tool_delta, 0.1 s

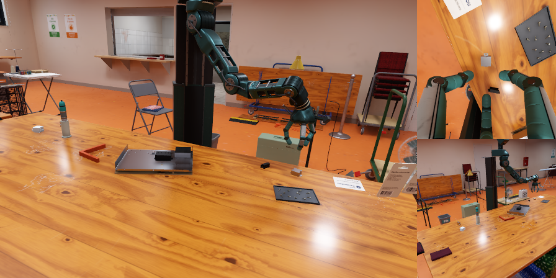R 385 357 994, 1 100 -1, -94 0 -34, 55, tips 0 -36 152, 31 18 153, -31 18 153. Base. Camera 494, 2 34 94, 100 -5 0

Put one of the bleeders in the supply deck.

R501499530499499499501t500500500i500501500m500500500 B500500500
